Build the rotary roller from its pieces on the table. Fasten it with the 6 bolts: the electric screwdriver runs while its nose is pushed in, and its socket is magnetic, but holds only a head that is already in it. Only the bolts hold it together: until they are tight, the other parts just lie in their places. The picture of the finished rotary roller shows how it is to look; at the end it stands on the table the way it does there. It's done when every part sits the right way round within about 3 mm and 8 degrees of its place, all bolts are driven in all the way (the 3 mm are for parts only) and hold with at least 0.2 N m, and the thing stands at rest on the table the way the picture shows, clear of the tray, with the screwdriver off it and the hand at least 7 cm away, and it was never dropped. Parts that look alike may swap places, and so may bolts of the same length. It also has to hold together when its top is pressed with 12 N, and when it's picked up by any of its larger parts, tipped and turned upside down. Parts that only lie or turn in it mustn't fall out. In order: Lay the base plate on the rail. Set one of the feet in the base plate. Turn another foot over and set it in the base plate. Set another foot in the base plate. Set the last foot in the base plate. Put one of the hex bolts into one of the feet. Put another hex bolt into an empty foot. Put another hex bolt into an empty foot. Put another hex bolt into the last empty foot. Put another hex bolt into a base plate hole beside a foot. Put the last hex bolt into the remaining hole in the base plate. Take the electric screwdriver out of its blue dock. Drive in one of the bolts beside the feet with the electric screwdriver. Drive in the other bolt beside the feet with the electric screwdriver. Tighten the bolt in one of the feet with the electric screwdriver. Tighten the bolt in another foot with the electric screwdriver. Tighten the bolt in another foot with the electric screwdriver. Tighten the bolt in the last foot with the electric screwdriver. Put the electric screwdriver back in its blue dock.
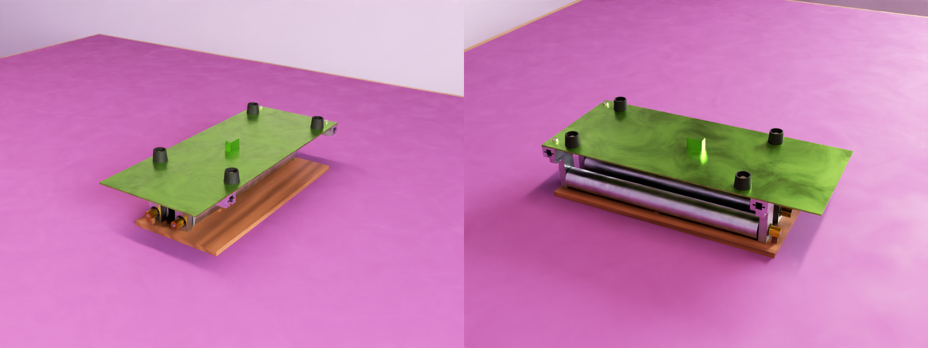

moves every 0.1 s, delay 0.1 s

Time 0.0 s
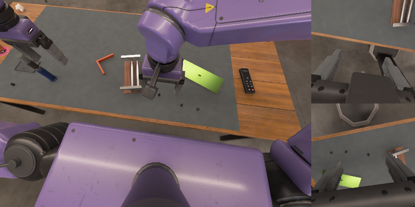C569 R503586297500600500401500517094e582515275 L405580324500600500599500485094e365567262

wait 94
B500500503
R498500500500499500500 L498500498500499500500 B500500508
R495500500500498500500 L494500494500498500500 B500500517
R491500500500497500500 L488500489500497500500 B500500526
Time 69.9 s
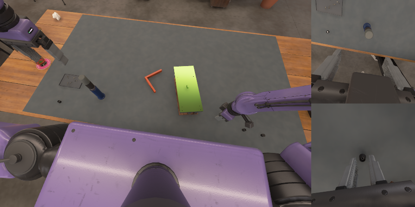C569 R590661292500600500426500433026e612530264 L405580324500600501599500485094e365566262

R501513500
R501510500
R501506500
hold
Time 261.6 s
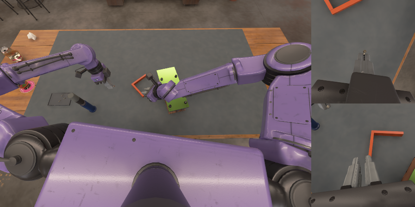C569 R482646324444574538557501582014e584561299 L437643332519597484505483402002e372565283

L574513501506530488500
L571516499506532487500e534505544
L564515496506532487500
L554513493506530488500
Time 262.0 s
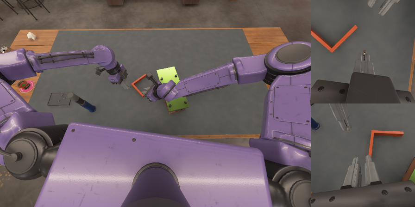C569 R482645324444574538557501582014e584560299 L459646332525595483474490404002e382562298

L541508492505523490500
L527503493503516493500
L516501495
hold
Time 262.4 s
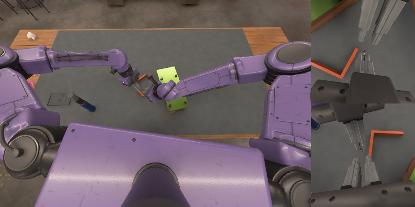C569 R482645324444574538557501582014e584560299 L473649330530593480448499415002e389565305

hold
L501500499
hold
hold
hold
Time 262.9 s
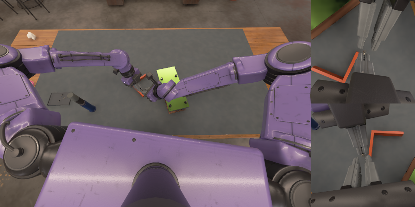C569 R482645324444574538556501583014e584560299 L475649330531593479445500416002e390565306

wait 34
R500501501
R498503502
R497504502
R496505502
R496504502
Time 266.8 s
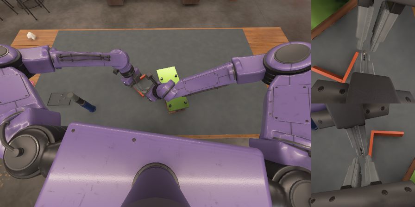C569 R482646324444574538556501583014e583560299 L475649330531593479445500416002e390565306

R497504502
hold
R499502501
hold
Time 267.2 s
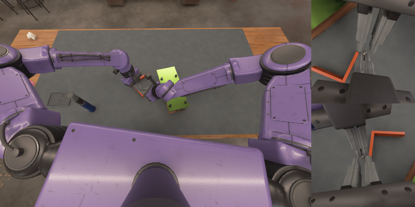C569 R481647325444574538557501582014e582561300 L475649330531593479445500416002e390565306

hold
hold
R500500500500500500486
hold
hold
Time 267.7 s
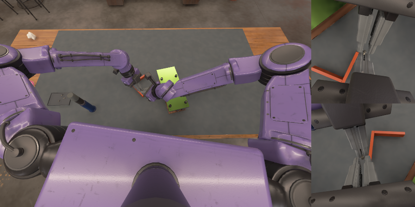C569 R481648325444574538557501582005e582562300 L475649330531593479445500416002e390565306

hold
hold
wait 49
L500500500500500500515
L500500500500500500510
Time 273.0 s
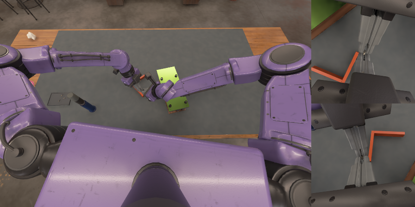C569 R481647325444574538557501582005e582562300 L475649330531593479445500416002e390565306

hold
hold
L499500500
R501499500 L495499503
R503496499 L487496506501498502500
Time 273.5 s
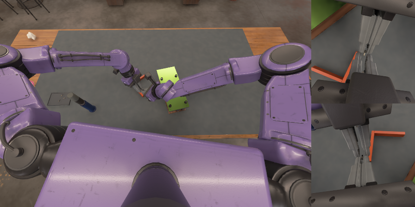C569 R481648325444574538556501583005e582562300 L475649330531593479445500416012e390565306

R509491497499502498500 L475490510501495504500
R517486497496504496500 L462483512502492507500e480493481
R529481500492508493500e505459491 L450476512502490509500
R539479507488512490500 L441474510502489511500e471492467
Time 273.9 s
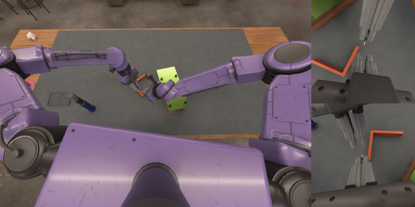C569 R483646324446575538558501582005e583559299 L469647332529594481448499414012e387564303

R549482516485514488500 L435477507502489511500
R554484526484516487500e493441481 L432479505502489511515
R557489536485516487500 L430485502502490510500
R556493542486515488500 L429489501501490510500
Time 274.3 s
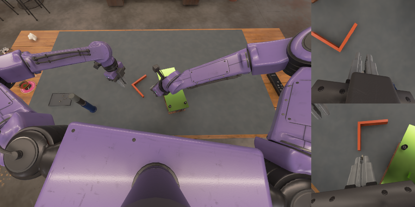C569 R496642328459585533568505573005e583544296 L451641335521597487459496409024e378564292

R554498546486514489500 L428492500501491509500
R553504546486513489500 L428495499501491509500
R552510545486514489500e508522507 L427497498501491509500
R549516543486514489500 L427499496501492509500
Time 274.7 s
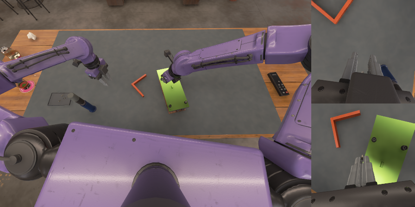C569 R513639341474593525579506561005e585539293 L429636336513599490469495405027e370566278

R546522540485516488500 L426500496501492509500
R541527536485516487500 L427501495501492508500
R534531529485515487500 L426503495501492508500
R525531521487513489500 L426505494501492508500
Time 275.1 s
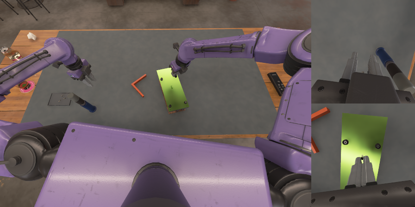C569 R527645354489599512588504547005e584547297 L407636335505600493478494403027e366570265

R515528512491509492500 L426508494501492509500
R508523506 L427510494501491509500
R504517502 L427513494501491509500
R501512501500501499500 L428516494501491509500
